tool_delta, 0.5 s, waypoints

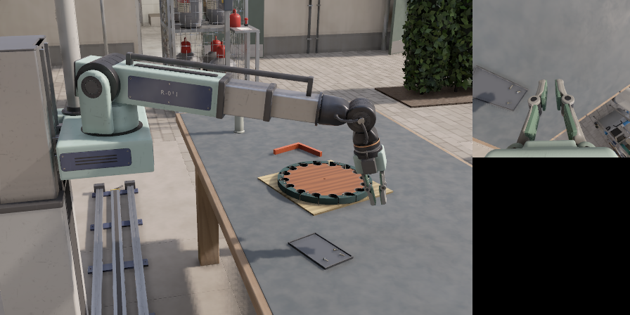R 357 584 1200, 27 96 -1, 92 -26 -30, 13. Base. Camera 728, 0 37 93, 100 1 0

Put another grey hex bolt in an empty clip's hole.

R440438513473470426500 B500500500
